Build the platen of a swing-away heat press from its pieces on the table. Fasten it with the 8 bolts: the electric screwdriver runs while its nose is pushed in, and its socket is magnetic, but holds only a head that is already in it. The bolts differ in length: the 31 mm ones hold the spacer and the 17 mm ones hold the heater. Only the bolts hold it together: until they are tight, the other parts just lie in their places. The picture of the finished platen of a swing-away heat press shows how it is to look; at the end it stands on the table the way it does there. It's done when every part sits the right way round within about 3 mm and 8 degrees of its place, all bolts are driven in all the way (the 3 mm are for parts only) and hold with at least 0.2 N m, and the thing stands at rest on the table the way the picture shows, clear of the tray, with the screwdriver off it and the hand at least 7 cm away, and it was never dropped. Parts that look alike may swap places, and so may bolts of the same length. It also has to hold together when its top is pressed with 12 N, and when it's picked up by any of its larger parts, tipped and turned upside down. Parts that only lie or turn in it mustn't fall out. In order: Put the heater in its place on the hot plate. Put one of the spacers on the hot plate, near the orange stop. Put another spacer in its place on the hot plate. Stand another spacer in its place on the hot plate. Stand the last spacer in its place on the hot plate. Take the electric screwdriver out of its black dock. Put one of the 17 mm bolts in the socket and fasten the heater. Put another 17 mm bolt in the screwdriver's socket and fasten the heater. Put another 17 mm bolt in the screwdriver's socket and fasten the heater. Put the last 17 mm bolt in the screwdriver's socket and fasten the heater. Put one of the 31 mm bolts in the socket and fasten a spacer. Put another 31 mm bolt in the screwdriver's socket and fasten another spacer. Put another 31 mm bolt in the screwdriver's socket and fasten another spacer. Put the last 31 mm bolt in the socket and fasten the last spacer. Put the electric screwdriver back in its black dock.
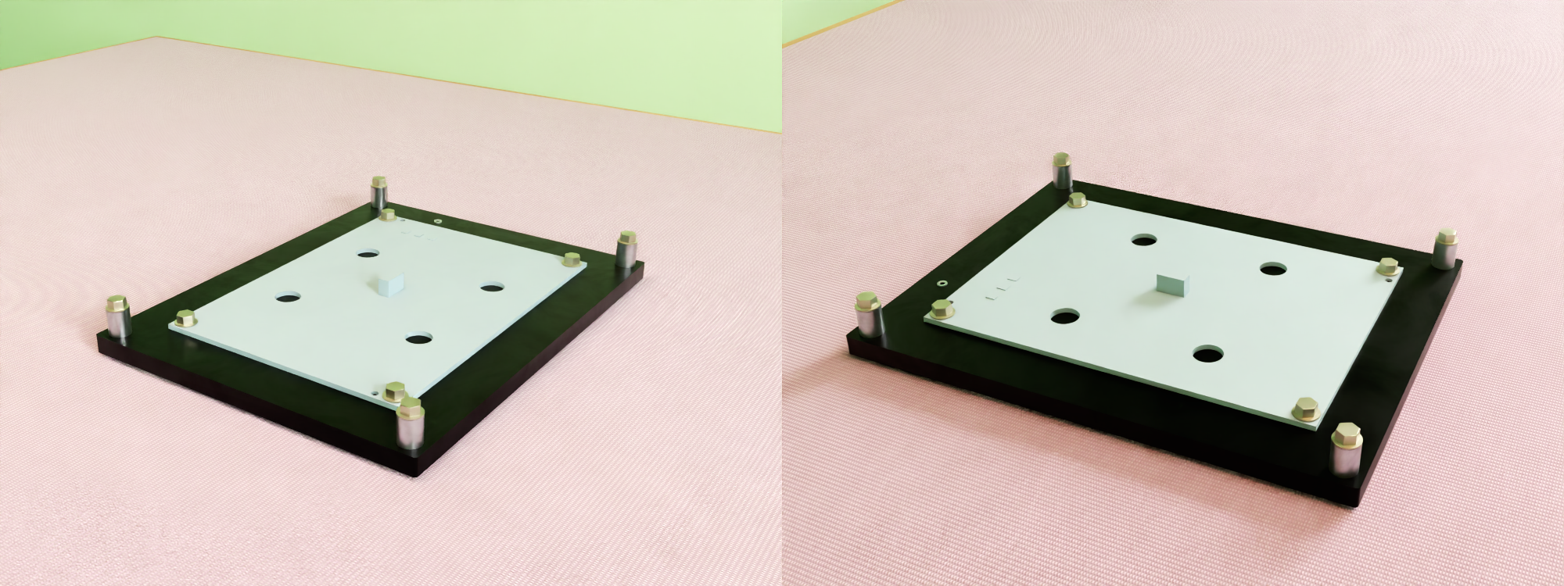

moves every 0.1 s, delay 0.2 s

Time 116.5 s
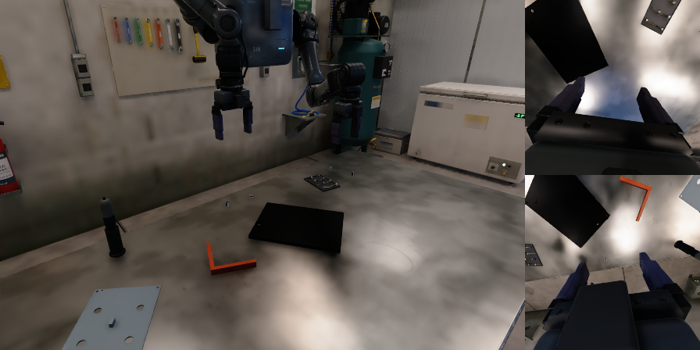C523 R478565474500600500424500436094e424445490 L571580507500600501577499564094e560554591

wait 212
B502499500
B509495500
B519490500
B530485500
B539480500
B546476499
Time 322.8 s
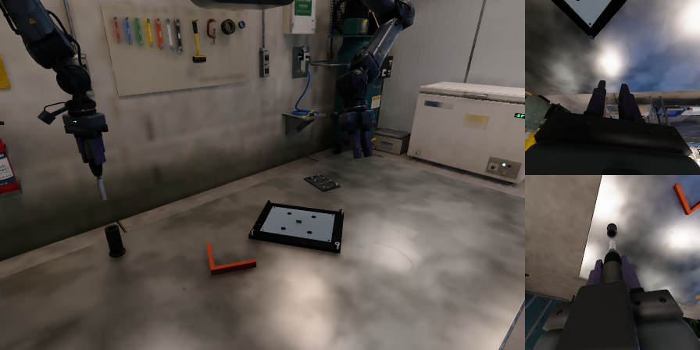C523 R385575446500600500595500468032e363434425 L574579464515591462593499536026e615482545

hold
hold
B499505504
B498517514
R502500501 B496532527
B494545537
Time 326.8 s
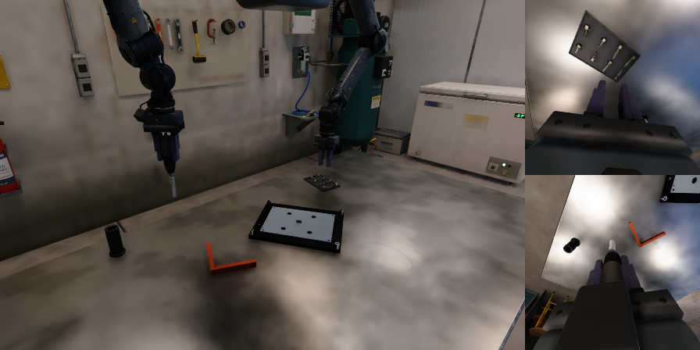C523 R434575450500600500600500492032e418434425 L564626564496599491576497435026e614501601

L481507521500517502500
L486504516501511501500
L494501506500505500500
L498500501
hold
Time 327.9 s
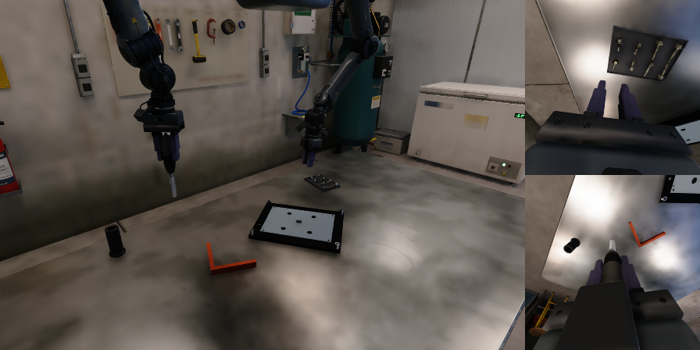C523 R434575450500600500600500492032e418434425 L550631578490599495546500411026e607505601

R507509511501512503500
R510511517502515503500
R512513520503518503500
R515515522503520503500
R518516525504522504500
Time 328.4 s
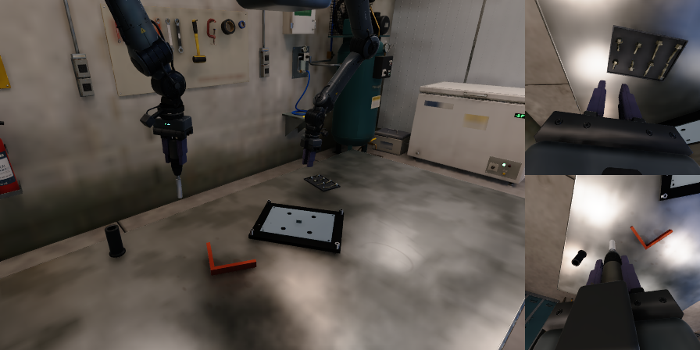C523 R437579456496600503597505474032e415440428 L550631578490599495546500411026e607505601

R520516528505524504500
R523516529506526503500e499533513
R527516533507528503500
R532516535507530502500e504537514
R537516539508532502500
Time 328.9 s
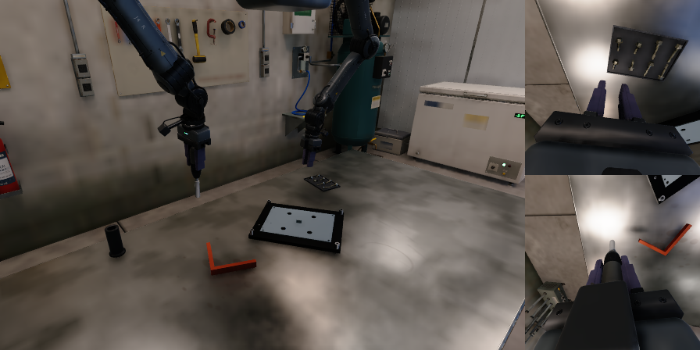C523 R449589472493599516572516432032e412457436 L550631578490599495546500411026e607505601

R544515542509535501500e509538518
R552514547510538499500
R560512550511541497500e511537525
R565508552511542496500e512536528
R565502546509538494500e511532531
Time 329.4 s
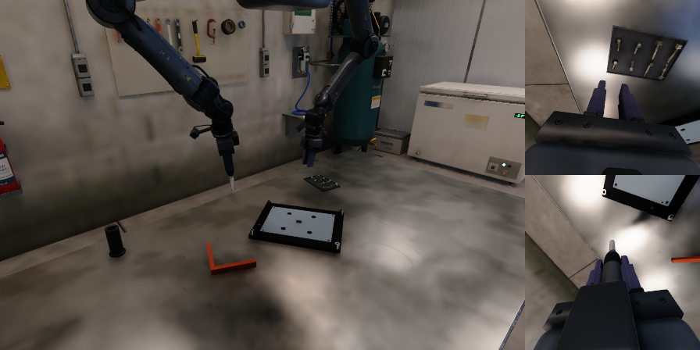C523 R474598497509594533514531406032e415479446 L550631578490599495546500411026e607505601

R559498540508533494500
R551496533506527494500e509523532
R544494527504522494500e510519527
R536493521503517495500
R527494516502513497500e508512520
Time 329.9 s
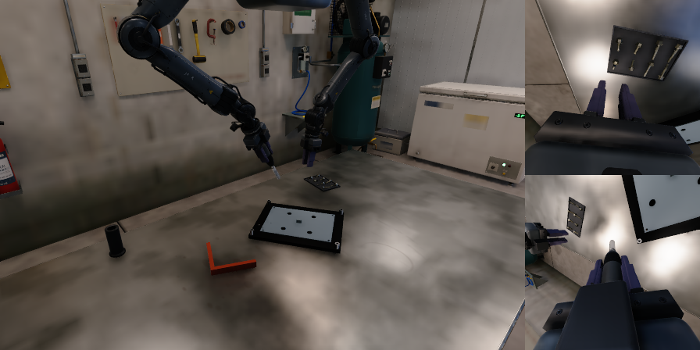C523 R507599520540586531460547421032e422496464 L550631578490599495546500411026e607505601

R520495511501509498500
R514496507501506498500
R507497504
R502499501500501499500
hold
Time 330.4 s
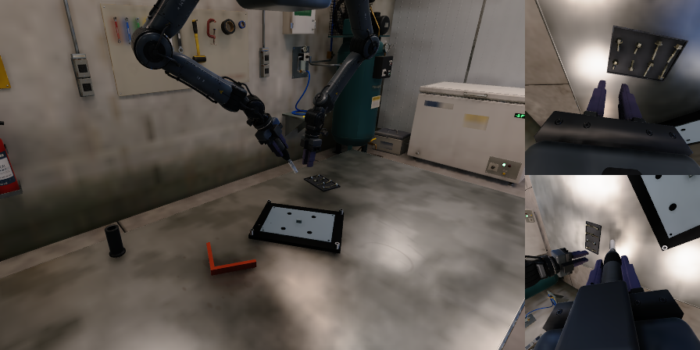C523 R519597527550583525448552432032e425502474 L550631578490599495546500411026e607505601

hold
hold
hold
hold
R500499500
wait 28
L500502500500501500493
L501512501500503500500
L502522501500505500486
L502527501500506500500
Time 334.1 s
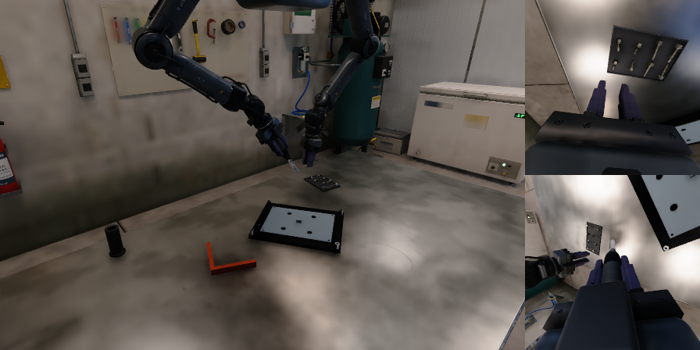C523 R519597527550583525448552432032e426502475 L550632578490599495545500411026e607505601

L501526501500506500485
L501518501500504500500
L501510501
L501506501501501500500
L500505500
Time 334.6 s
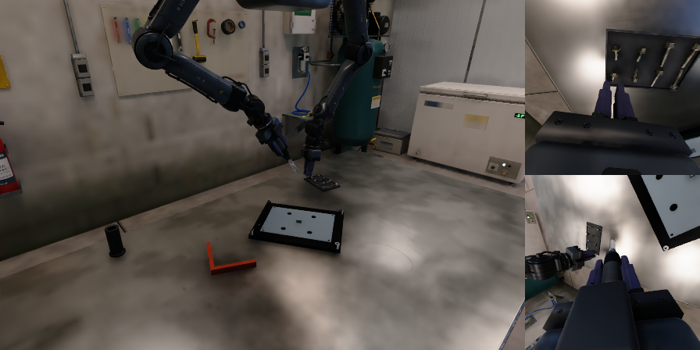C523 R519597527550583525448552432032e426502475 L551644579489599496537500407011e600511595

L500506499
L500506500
L501503499
L502501496
hold
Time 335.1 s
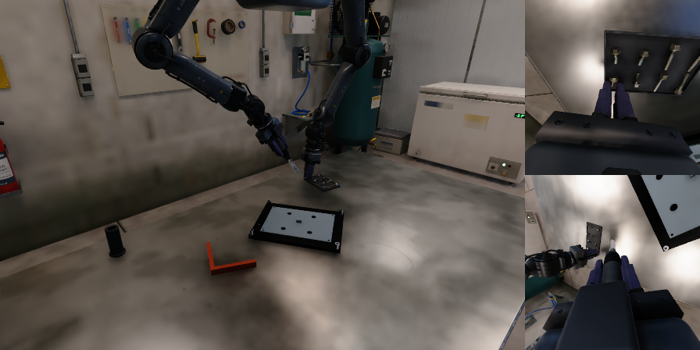C523 R519597527550583525448552432032e426502475 L551648579489599497536501407011e597513593

L501501499
L500502500
L500502500
hold
hold
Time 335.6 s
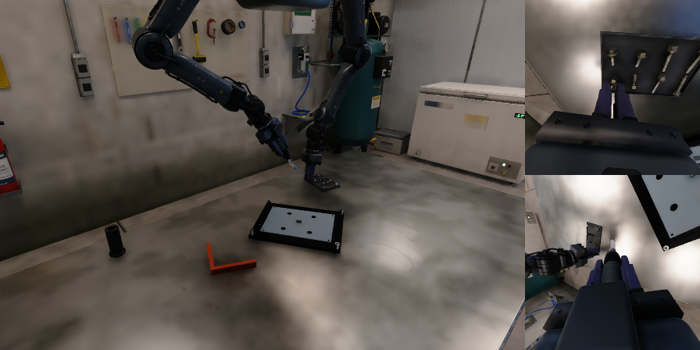C523 R519597527550583525448552432032e426502475 L552648578489599497536501407011e597513592

L500500500500500500489
hold
hold
hold
hold
hold
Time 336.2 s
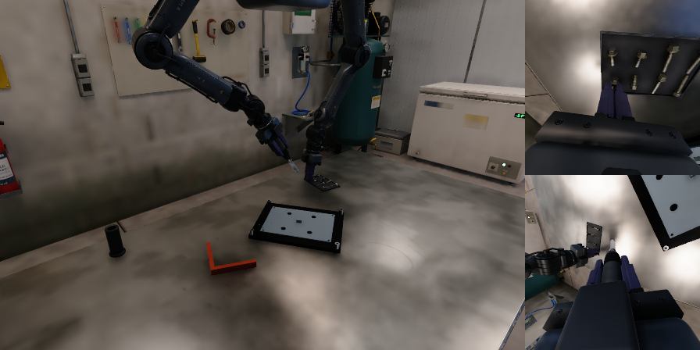C523 R519597527550583525448552432032e426502475 L552649578489599497536501407006e597513592

hold
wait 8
L500496500
L500485500
L501475499500499500500
L500470499500496500500
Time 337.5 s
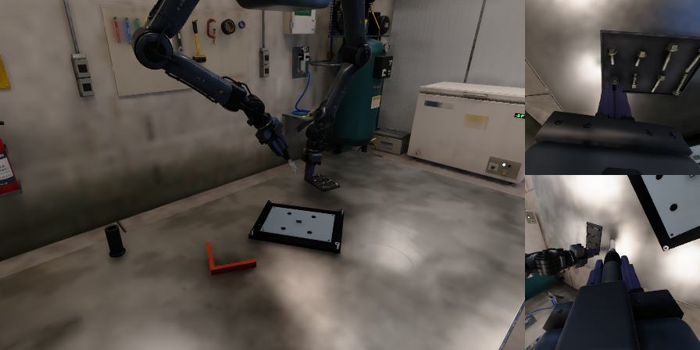C523 R519597527550583525448552432032e426502475 L551647578489599497536501407005e597513592

L499472497500490499500
L499483496501481498500
L499493494501474498500
L499497493501470497500
L500497494502469497500
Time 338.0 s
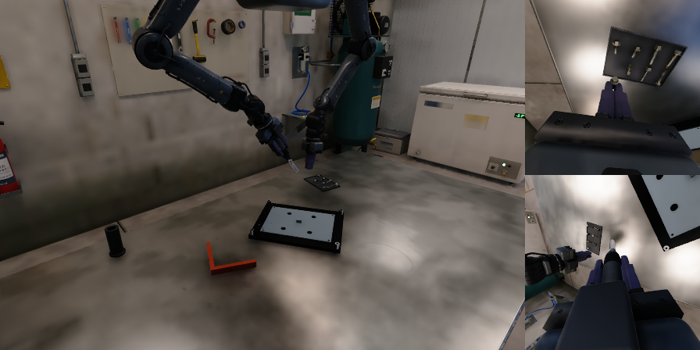C523 R519597527550583525448552432032e426502475 L551634576492600496555501417005e604507600

L500497494503469498500
L500498494503469498500e488501506
L499498494503469498500
L498497493503469499500
L498497494503469500500
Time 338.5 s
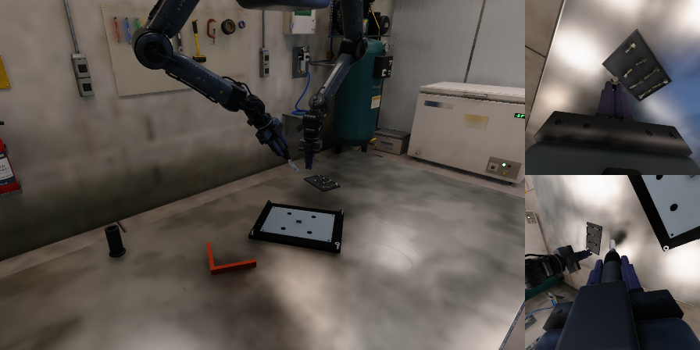C523 R519597527550583525448552432032e426502475 L551633573498600498590501457005e597506606

L499497494503469500500
L498497494503469500500
L498497494504469500500
L498497494504470501500
L498497494503470502500e485498506
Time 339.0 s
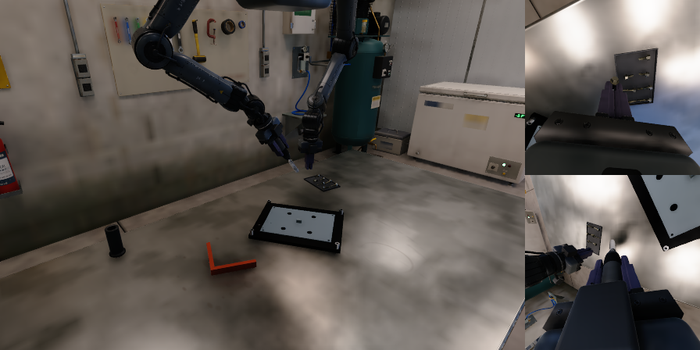C523 R519597527550583525448552432032e426502475 L550631569499600504597500523005e589506610

L498497494503469502500
L498497494503469502500
L497498494502469502500
L497497493502469502500
L497496493502469503500e479497505
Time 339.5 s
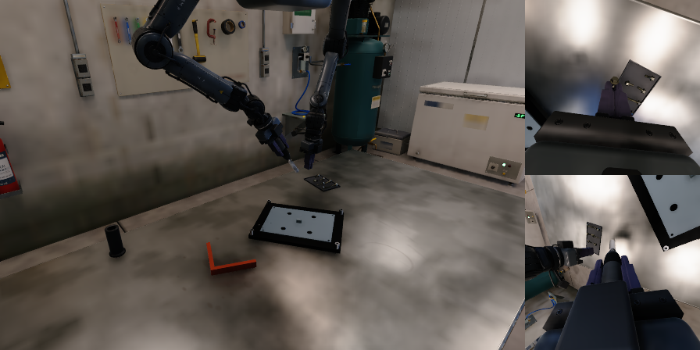C523 R519597527550583525448552432032e426502475 L549630566493599508572500570005e579505614

L497496491501469504500
L496496489501470506500
L494496485502471510500
L493496480501472513500
L492496476499474516500
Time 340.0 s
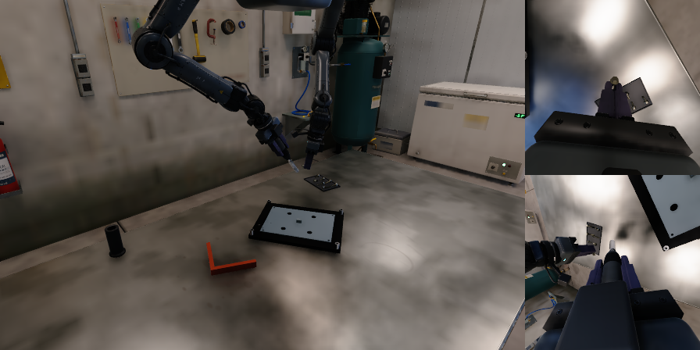C523 R519597527550583525448552432032e426502475 L547628560479598503514500599005e565503616

L491495473497475519500e484511479
L490495470496477519500
L488499471495481517500
L486505475495486513500
L486510483497493507500
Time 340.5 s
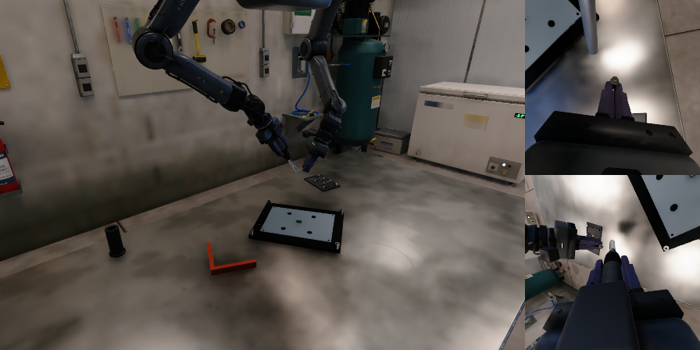C523 R520597527550583525448552432032e426502475 L542625546452586483466500594005e554508607

L488511491499497503500
L493507496
hold
hold
hold
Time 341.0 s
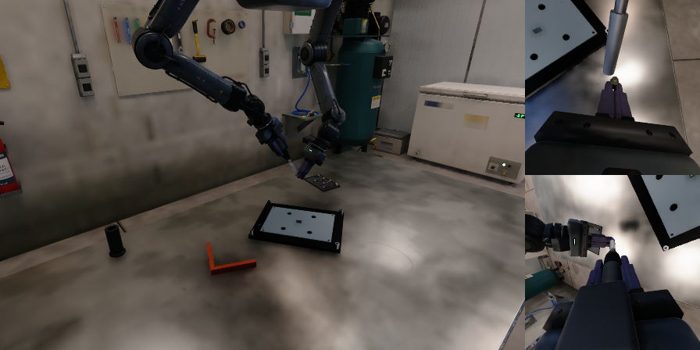C523 R519597527550583525448552432032e426502475 L536629539446580474456499590005e553512597

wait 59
L501499500499501499500
L502498497495504497500
L502496495492506496500
L502495494490507495500
L502495494489508495500
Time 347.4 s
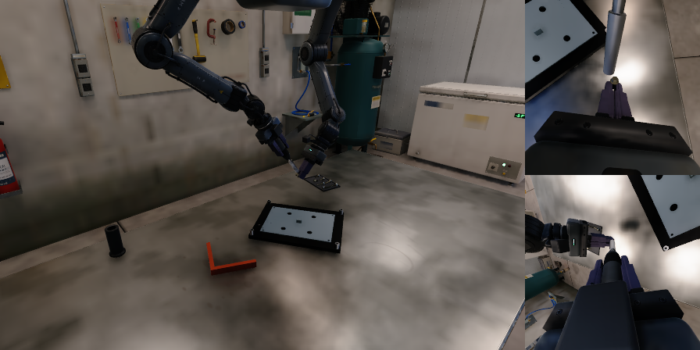C523 R519597527550583525448552432032e426502475 L537629538447580473459503591005e553512598

L502496495490507495500
L501495495492506496500
L499494497495504498500
L499495498
L498496499
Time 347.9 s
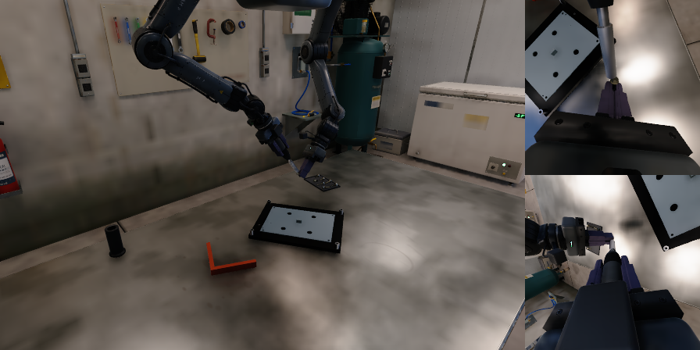C523 R519597527550583525448552432032e426502475 L538627536450580466471522593005e555510602

R500499500499499500500 L498496498
R500499500496494498500 L499497498501499501500
R500500499492487496500 L499498498502498502500
R500501499486478494500e507503487 L499499497503497503500
R500501500482470492500 L499499498503497503500
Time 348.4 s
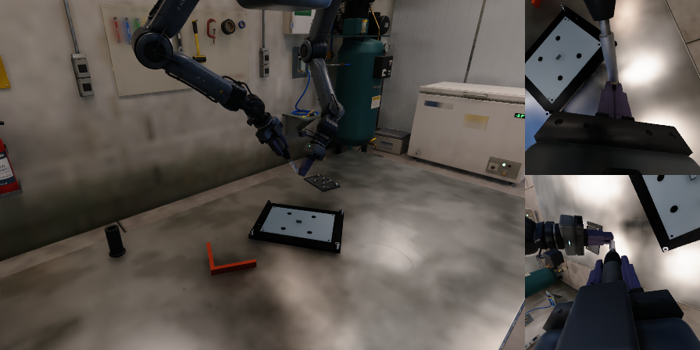C523 R519596527550583525452551429032e426502474 L538624535450580465473524593005e554510603

R500501501480466490500 L499499499503497502500
R500501501480466490500 L499499500503498502500
R500501501480467491500 L499499500503498502500
R500501500481468491500 L500499500503497502500
R499501500485473493500 L499499500503498502500
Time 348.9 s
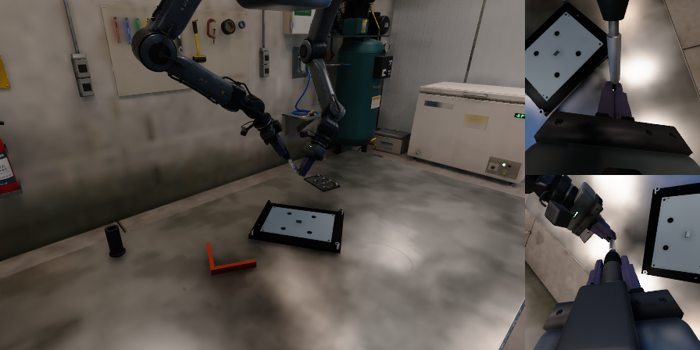C523 R519596527550583525506525403032e430504467 L537624534449580468468517593005e553510601

R499500501491484496500 L499499500502499501500
R500500501501502501500 L501498500501499501500
R501500502511518506500 L501499501501498501500
R501501501516526508500 L500499500501498501500
R500501501518528509500e495499508 L499499500502499501500
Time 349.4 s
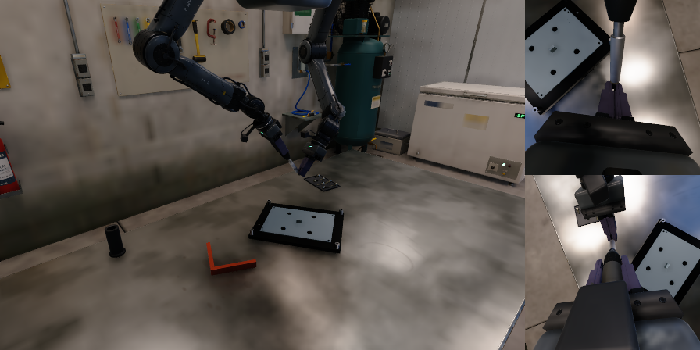C523 R519596527551583524543500410032e432504464 L537624534448580470465512593005e552510601

R499500501519529509500 L499499500502499502500
R500500500519530509500 L500499500503498502500
R500500501519529509500 L499499501503497502500
R500500501517528509500 L499499501503497502500
R500500501515524508500 L499499501504497502500
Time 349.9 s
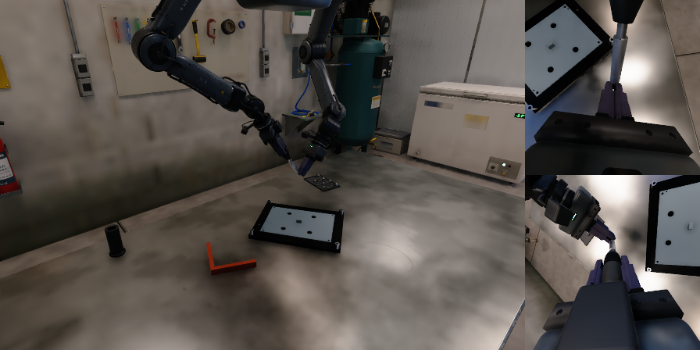C523 R519596527551583525491533406032e428503470 L537624535447580471462508592005e552511600

R500500501511517505500 L500499502504497502500
R500500500506508503500 L499499500502498501500
R500500500
R500500500500500500500 L500499500
hold
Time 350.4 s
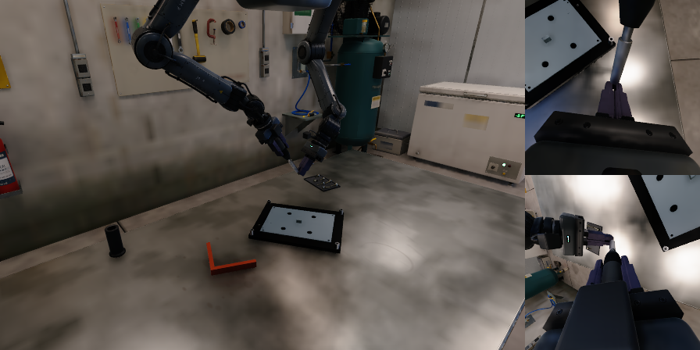C523 R519596527550583525448552432032e426502475 L536624535447581474457500590005e551511599

hold
hold
hold
L500500500500500501500
hold
hold
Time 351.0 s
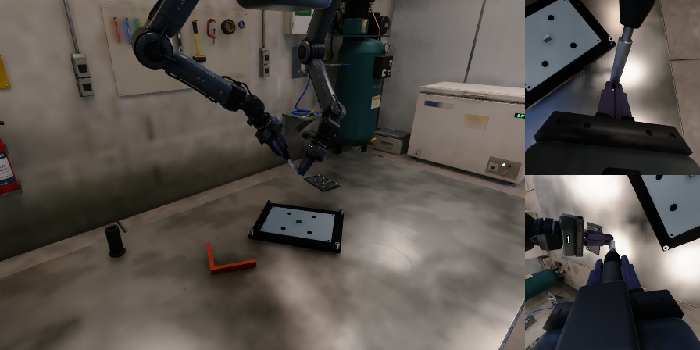C523 R519596527550583525448552432032e425502475 L536624535447581474456500590005e551511599

hold
hold
hold
hold
hold
L500499500
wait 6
L500499500500500500514
L500500500
hold
hold
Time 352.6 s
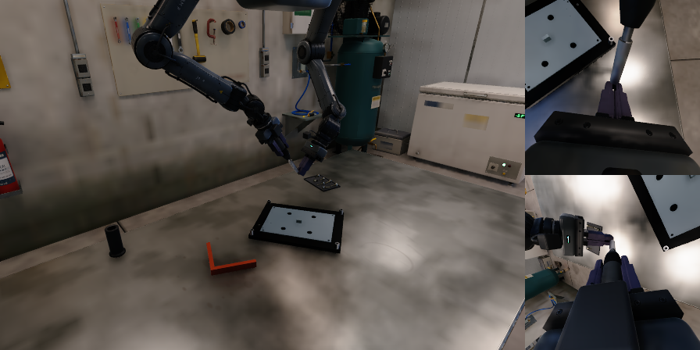C523 R519596527550583525448552432032e425502475 L536624535446581475456499590005e551511599

hold
L505501506
L512502516501501499500
R504499493500500501500 L517503527502507494500
R508500482498499504500 L519504534504514488497
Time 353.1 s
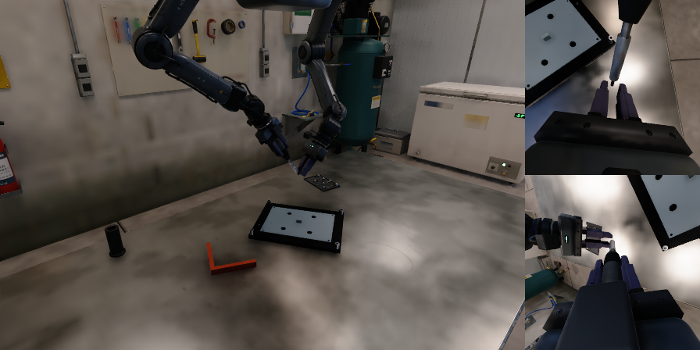C523 R519597527550583525448552432032e426502475 L538624537446581475457499590019e551511599

R513502468496498506500e511505484 L519506536505518483507
R518503460496498508500 L518507535505521480500e515486527
R520503454495498509500 L517506532503524481500
R521503452495498509500 L516505529501526483500
R521503453495499509500 L512504524500528486500
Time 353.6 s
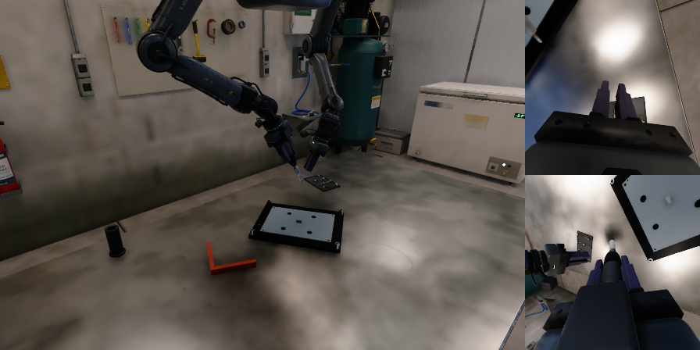C523 R526598512540589521445542428032e430505469 L548627556466594495487500599016e557505611

R521503453495499509500 L509504517499529489500
R521503453495499509500 L508504513498530493503
R520502453495499509500 L506503511498531496497
R520502454495499509500 L506503509498531496500
R520502453495499510500 L504503508498531497500
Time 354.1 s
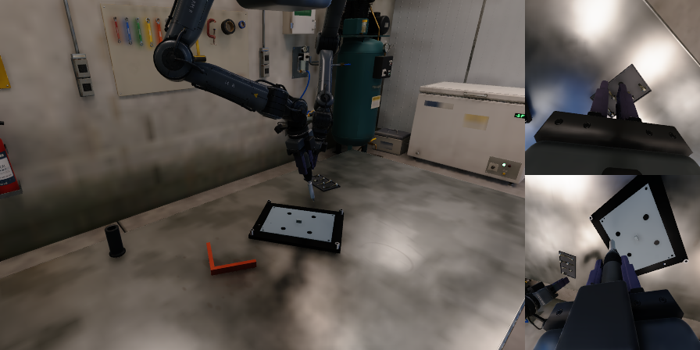C523 R538600486523597512441524423032e443511463 L554629567487599506542500591019e570502618

R520502454495499510500 L504503508498531497500e525501495
R520502457495500509500 L505503508497531497500
R517507463496500508500 L504503508497531498500
R514514471497500506500 L503502508497531499500
R510518481497500504500 L504503507497531499500
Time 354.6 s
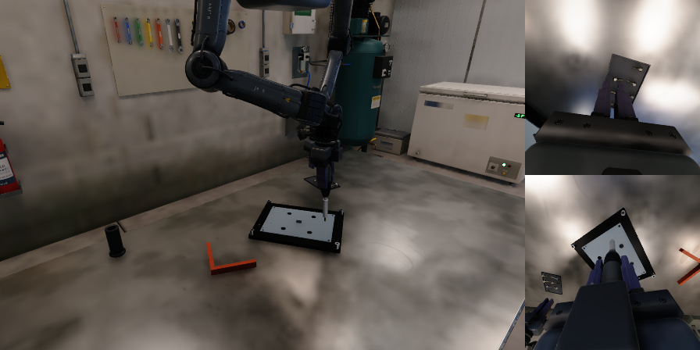C523 R549602461505600503439506421032e464517462 L556631572497600505587500550013e584503616

R504518490 L505503508497531499503
R500512497 L503503508496531500500
R499504499 L503503508496530501500
R501500500 L503503507497531501500
Re502499496 L503503506497531501495
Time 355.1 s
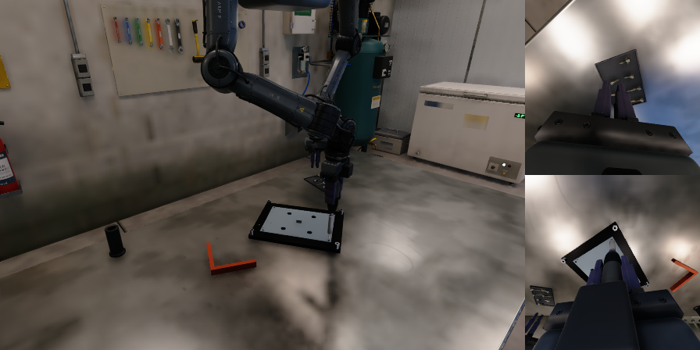C523 R552610454500600500439500421032e475517457 L558633576499600499600500492013e593503613

L503503507496531501500
L503503508497531502500
L502503508498530503505
L503503507498528503500
L503506506498521502500e509502490
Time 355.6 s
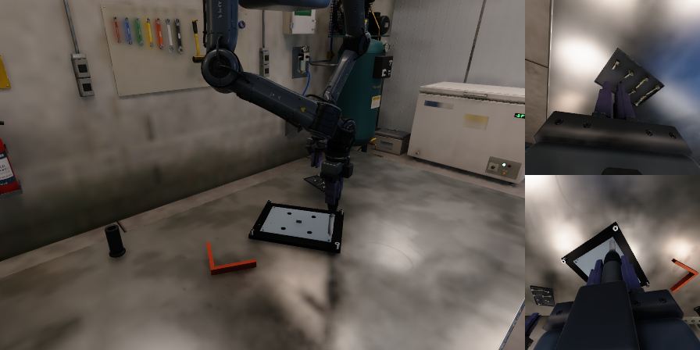C523 R552610454500600500439500421032e475517456 L560634581494600494577501436011e601502610

L501511503499512501500
L499510501499506501500
L499505500
hold
L501500499
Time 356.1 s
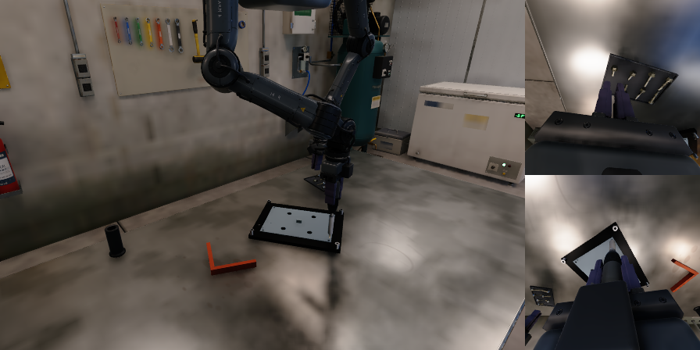C523 R552610454500600500439500421032e475517456 L560638583490599494556501417011e604504605

hold
hold
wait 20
R499501500 L500504500
R498506501 L500513500
R497509502 L499517500
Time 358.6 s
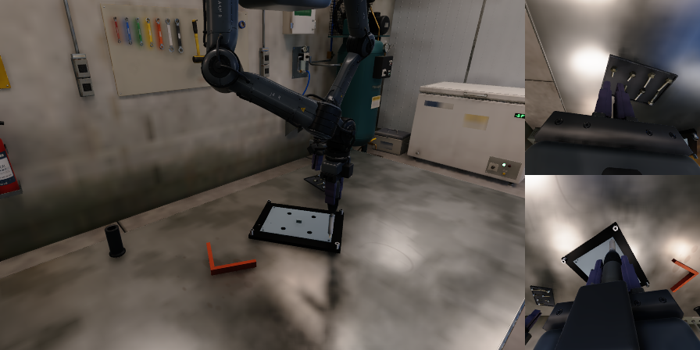C523 R552610454500600500439500421032e475517456 L561639583490599494556501417011e604504605

R499507501 L500513500
R500504501 L500508500
R500505500 L500507500
R500506500 L499506501
R501504500 L500505501
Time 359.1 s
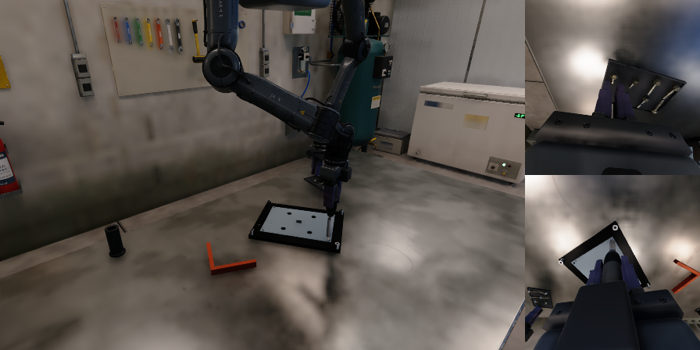C523 R551614454500600500439500421032e476516456 L561646583490599494556501417011e599508602

R500504501 L501504500
R499504502 L501502497
R498504503 L502501496
R497504503 L501501498
L500501500
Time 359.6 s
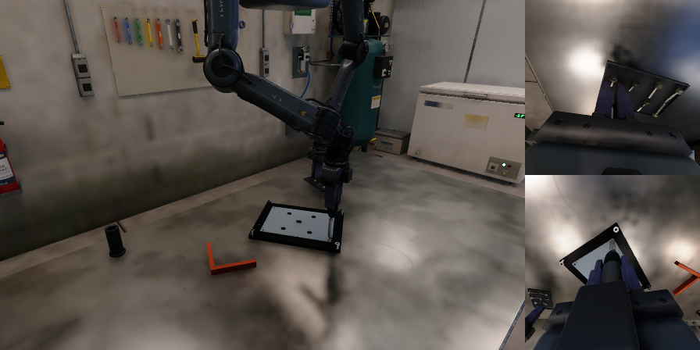C523 R552614454501600500439500420032e476516456 L561648582490599494556501417011e597509600

R496504502 L499502501
R496504501 L499502501500500500489
R497504499
R500503499
R501500499 L500500500
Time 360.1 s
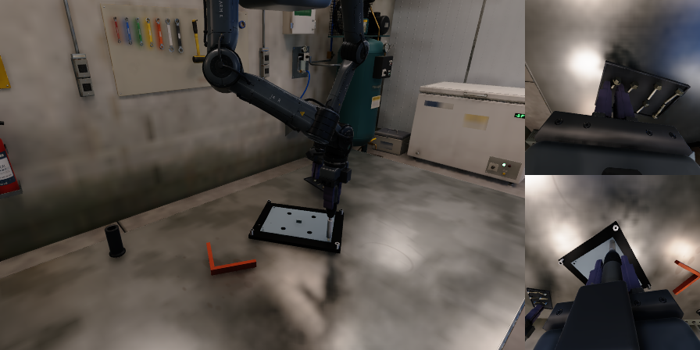C523 R551615455501600500439500421032e476516456 L561649582490599494556501417011e597510599

hold
hold
R500500501
hold
hold
hold
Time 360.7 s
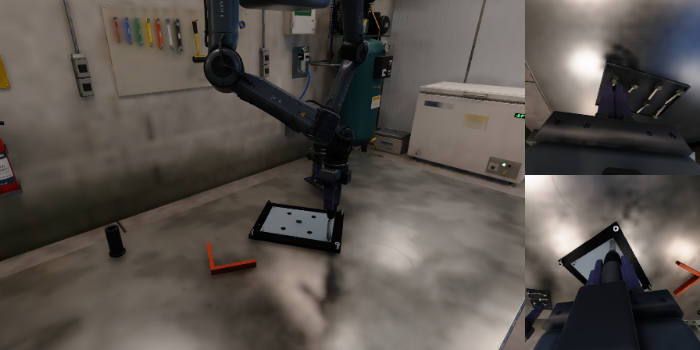C523 R552616454500600500439500421032e476516456 L561649582490599494556501417005e597510599

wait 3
L500494499
R500501500 L501483499
R500503500 L502473500501498499500
R499504501 L501468499501495499500
R499504501 L499474497501489499500
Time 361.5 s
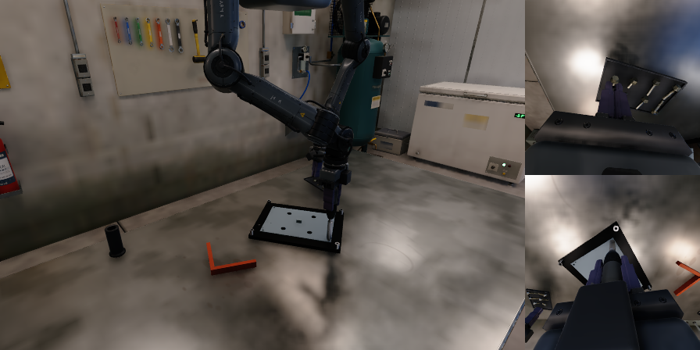C523 R552616455500600500439500421032e476516456 L561645582490599494556501417005e599508601

L498486495501480499500
R499503500 L497494493502472498500
L497497493503469498500e489502506
L497497493503469498500
L498497492503469498500
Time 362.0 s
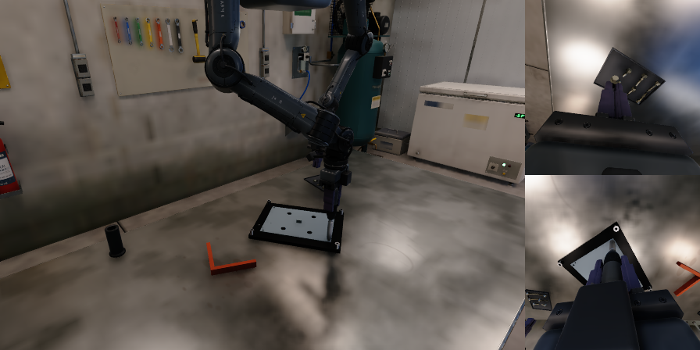C523 R552617455500600500439500420032e477516456 L561634579494600495578501438005e602502609

R498503501 L496497493504469499500
L496497492504469499500
L496497493503469499500
R499503501 L496497494503469500500
R499504500 L497497494504469501500
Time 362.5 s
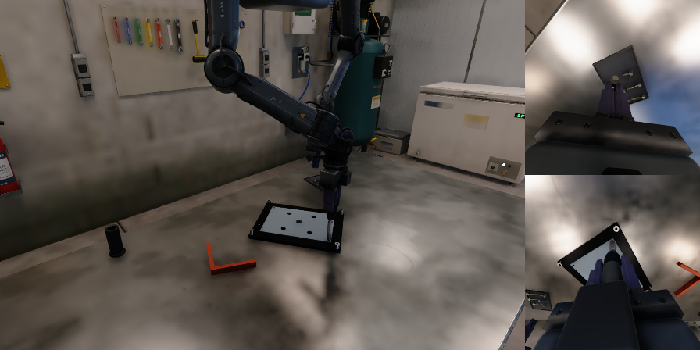C523 R552617455501600500439500420032e477517456 L559632575499600500600501494005e594503613

R499504500 L496497493504469501500
L495497493503469501500e484500504
L495497493503469502500
R499504500 L496496492503469503500
R499504500 L495496491502469503500
